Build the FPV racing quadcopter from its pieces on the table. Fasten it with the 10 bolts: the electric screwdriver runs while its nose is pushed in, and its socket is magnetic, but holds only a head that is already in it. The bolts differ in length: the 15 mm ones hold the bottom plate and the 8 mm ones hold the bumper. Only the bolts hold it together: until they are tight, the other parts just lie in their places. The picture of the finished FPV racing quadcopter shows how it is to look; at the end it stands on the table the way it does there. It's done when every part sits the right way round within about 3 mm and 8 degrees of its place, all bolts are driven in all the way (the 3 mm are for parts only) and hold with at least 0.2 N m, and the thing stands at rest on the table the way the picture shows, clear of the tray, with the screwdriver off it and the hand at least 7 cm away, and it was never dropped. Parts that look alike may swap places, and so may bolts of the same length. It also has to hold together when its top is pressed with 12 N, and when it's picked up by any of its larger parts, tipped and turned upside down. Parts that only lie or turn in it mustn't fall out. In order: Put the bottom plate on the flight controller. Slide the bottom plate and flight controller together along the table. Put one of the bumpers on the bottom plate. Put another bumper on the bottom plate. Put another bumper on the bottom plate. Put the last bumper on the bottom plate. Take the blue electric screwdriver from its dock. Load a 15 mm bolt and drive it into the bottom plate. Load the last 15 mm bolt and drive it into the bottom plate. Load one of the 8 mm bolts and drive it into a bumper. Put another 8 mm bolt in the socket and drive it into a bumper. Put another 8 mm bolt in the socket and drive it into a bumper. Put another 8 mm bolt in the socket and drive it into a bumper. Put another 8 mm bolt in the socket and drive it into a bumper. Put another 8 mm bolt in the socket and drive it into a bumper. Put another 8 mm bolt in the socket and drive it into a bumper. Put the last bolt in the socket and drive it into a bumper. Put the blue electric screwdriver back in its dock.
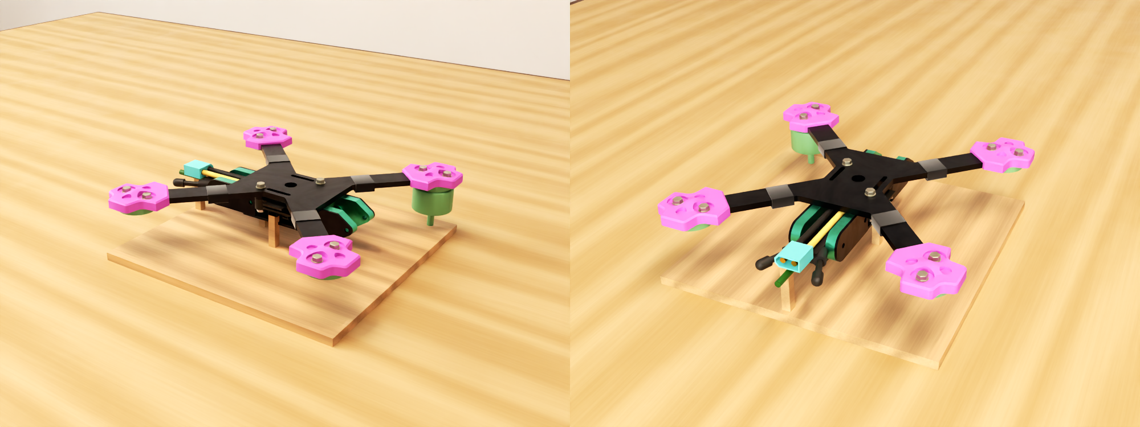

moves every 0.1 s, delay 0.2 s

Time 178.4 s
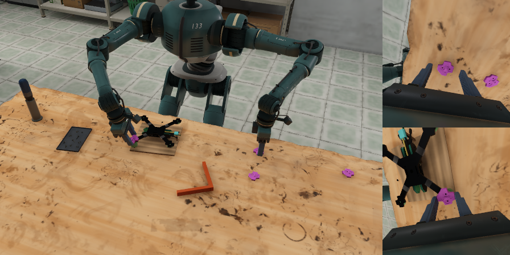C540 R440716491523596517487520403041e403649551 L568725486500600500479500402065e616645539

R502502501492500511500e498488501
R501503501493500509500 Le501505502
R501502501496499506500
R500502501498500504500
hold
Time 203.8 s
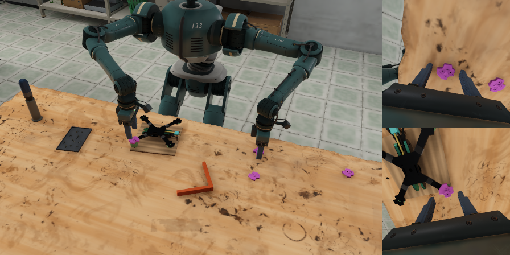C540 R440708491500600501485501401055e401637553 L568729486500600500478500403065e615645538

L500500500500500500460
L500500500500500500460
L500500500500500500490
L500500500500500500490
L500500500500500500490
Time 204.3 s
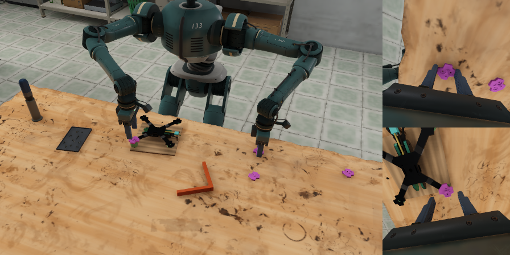C540 R440708491500600501485501401055e401637553 L568729486500600500478500403041e615645538

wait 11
L500499500
L500486500
L501468501
L501459501
L501460500
L500473500
L500489500
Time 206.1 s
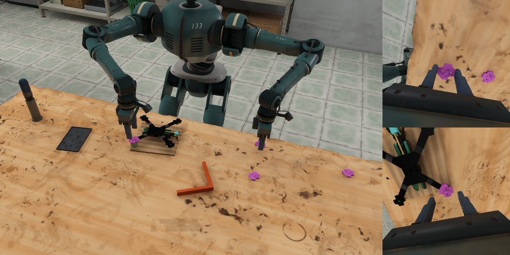C540 R440708492500600501485501401055e401637553 L568716486499600500478499402041e617644542

L500499500
hold
hold
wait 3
B500503500
B500509500
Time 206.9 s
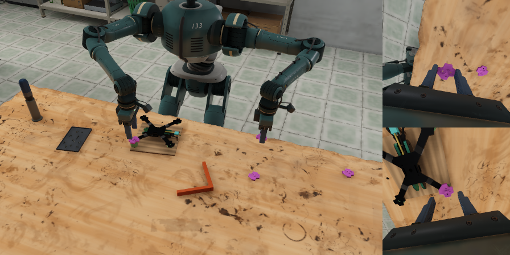C540 R440708491500600501485501401055e401637553 L568711486500600500478500403041e617644542

B501517500
B501524500
B501528500
B501530500
B501529500
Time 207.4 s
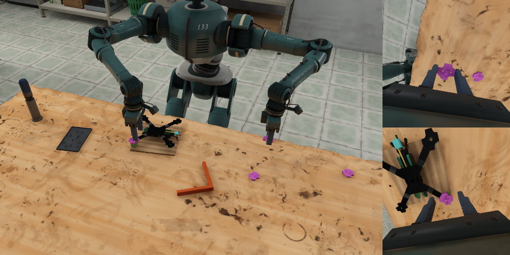C540 R450708488500600501485501401055e410637549 L577711483500600500478500403041e627644539

B500527501
B500522501
B500515500
B500507500
hold
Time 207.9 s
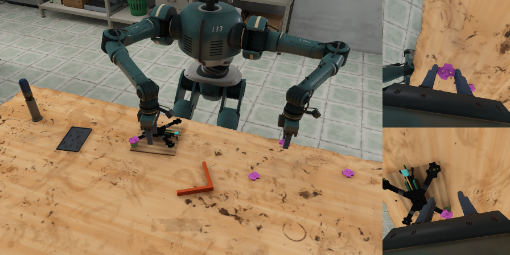C540 R463708483500600501485501401055e423637544 L590711478499600500478500402041e639644534

hold
hold
hold
hold
hold
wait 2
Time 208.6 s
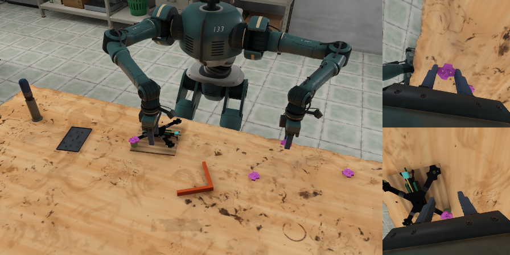C540 R463708483500600501485501401055e423637544 L591711478500600500478500402041e640644534

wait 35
R500497500 L495499502500498500500
R500492500 L487497505500494500500
R497486504 L475495510500489500500
R492482509 L463494516500484500500
R485485517 L456495520500481500500
R479492526 L453497520500479500500
